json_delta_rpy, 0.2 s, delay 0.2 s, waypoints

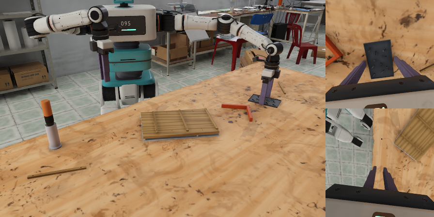R 451 -110 198, 0 0 -100, 91 42 0, 26. L 407 690 17, 0 0 -100, -72 69 0, 106. Base. Camera 1519 -37 580, -88 15 -45, 17 99 0

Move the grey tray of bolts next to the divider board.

{"right": {"position": {"x": -0.1, "y": 0.3, "z": 0.1}, "rotation": {"roll": 0.0, "pitch": 0.1, "yaw": 0.2}}, "left": {"position": {"x": 0.0, "y": 0.0, "z": -3.0}, "rotation": {"roll": -0.3, "pitch": -0.1, "yaw": -0.1}}, "base": {"forward": -0.2, "left": 0.0, "turn_left": 0.0}}
